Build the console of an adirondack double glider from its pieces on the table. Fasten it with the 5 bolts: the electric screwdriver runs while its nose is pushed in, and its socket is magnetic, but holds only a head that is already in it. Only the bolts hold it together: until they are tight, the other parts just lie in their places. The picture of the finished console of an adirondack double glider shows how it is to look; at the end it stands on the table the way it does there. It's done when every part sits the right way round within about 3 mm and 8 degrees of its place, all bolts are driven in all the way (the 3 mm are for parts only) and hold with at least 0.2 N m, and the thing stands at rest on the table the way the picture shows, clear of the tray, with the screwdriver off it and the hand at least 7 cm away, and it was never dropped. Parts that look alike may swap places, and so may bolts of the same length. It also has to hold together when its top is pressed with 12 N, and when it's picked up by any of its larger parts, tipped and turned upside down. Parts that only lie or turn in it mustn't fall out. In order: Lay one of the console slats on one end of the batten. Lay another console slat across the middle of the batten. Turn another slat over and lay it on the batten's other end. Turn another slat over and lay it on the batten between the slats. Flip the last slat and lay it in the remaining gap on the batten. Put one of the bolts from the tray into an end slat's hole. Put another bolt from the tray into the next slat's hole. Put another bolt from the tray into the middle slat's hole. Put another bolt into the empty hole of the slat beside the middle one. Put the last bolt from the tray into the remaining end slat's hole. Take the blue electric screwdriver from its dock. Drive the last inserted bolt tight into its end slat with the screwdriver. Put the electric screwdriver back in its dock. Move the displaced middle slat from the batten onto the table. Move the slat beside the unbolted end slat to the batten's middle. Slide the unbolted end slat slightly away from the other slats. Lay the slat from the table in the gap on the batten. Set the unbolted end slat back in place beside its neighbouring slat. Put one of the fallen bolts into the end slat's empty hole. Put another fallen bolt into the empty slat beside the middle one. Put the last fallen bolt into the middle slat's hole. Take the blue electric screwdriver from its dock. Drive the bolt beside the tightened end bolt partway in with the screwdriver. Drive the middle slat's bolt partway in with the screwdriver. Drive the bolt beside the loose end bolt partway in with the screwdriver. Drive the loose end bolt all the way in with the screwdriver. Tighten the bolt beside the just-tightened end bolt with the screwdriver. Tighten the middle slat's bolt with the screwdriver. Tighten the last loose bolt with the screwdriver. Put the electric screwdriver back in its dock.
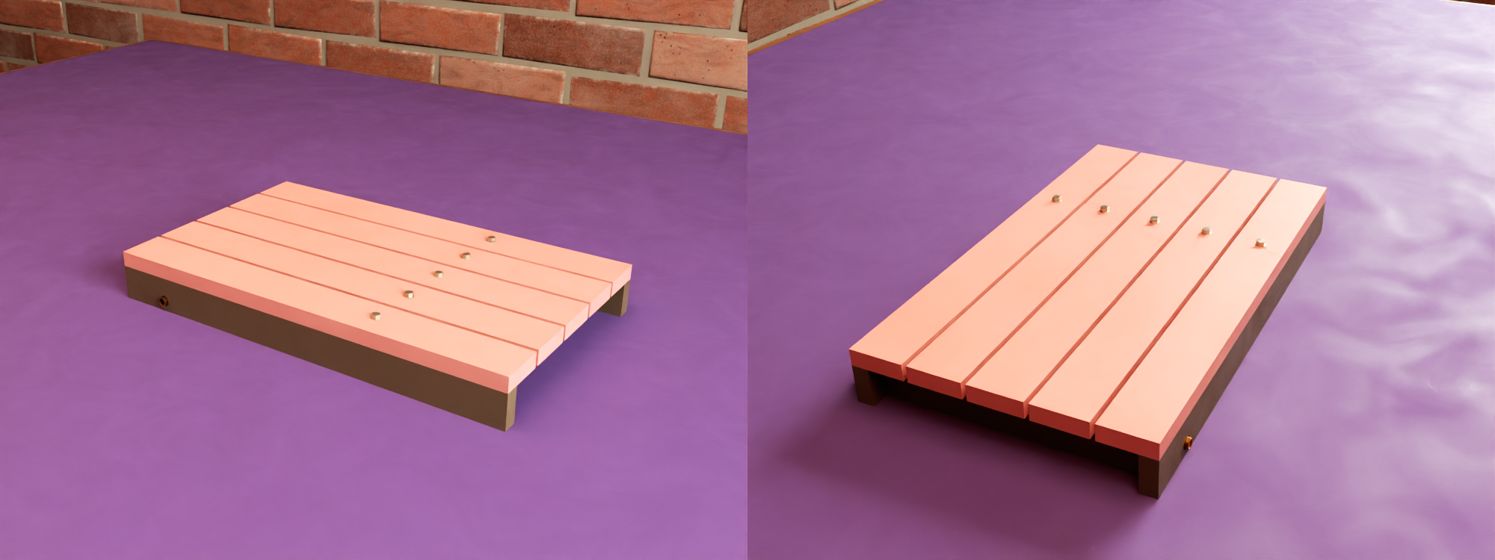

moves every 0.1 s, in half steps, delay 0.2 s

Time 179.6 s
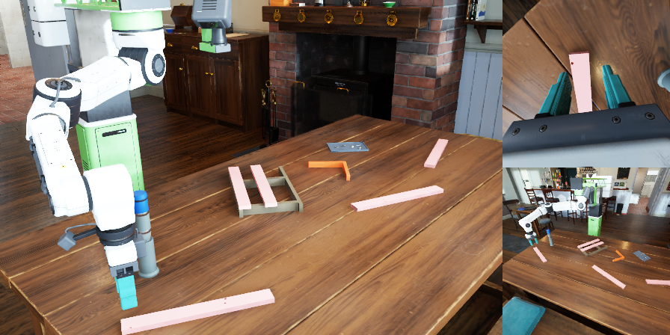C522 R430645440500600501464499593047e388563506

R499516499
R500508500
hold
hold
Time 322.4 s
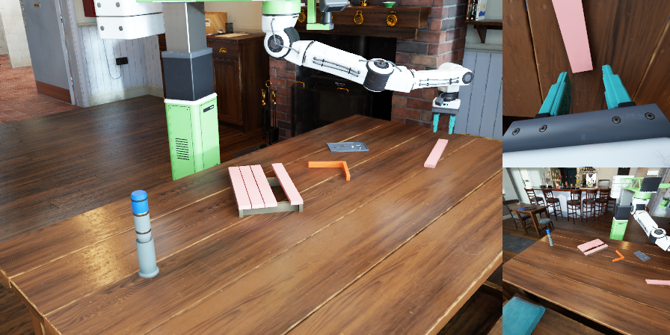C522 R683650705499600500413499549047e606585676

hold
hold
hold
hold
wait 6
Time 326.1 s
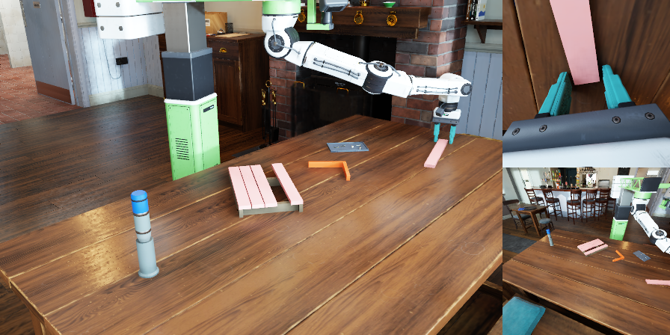C522 R685659704500600500412500548047e607587680

R499500501500500500497
hold
hold
R500500500501500501497
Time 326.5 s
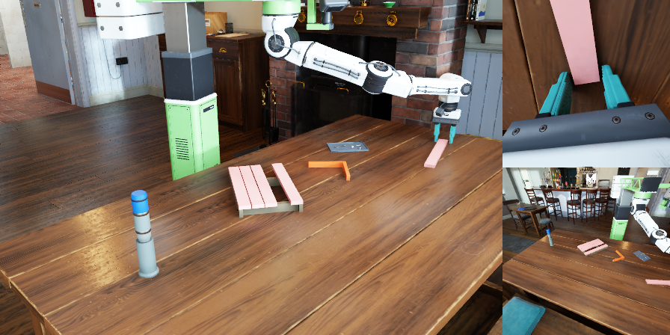C522 R685659704500600500412500548042e607587680

hold
R500500500500500500497
hold
R500500500500500500497
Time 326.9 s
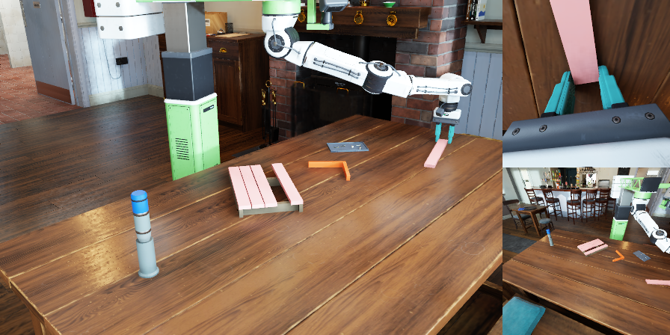C522 R685659704499600500413499548037e607587680

hold
hold
R500500500500500500496
R500500500500500500509
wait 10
R499498499
R497490500
R497476500
R497456497
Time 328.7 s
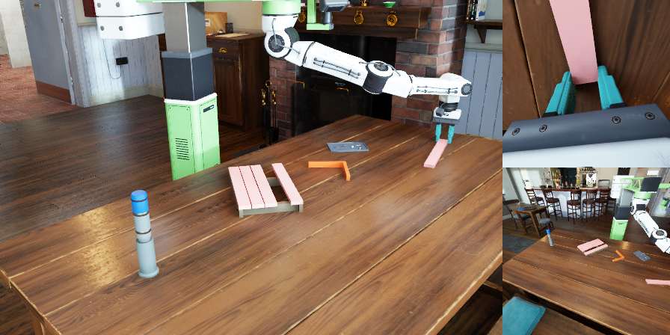C522 R685659704500600500413500549034e607587680

R496436496
R493420490
R491412484e496476466
R487410477
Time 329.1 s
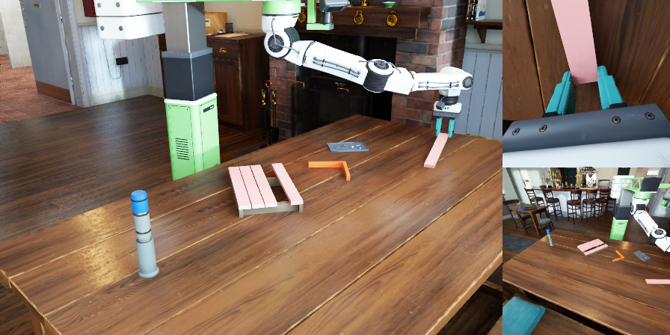C522 R684651703500600500413500549034e607584676

R483412472
R482410465
R479412459
R474414456
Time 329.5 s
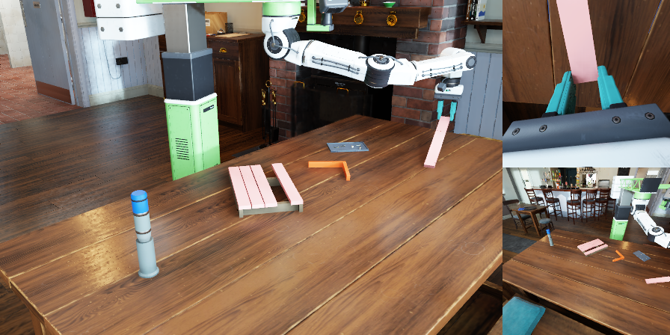C522 R681632699500600500413500548035e605579668

R471418453
R469426447e476452449
R466430442e470438446
R464432436e463434444
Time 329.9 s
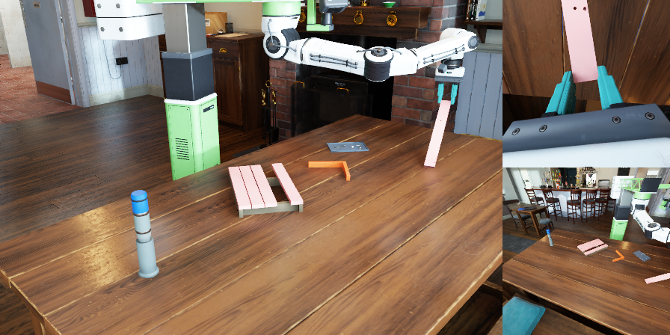C522 R676614689500600500412500548034e602571658

R464436433e460436447
R461446430e456444448
R460454429
R461462430e453456456
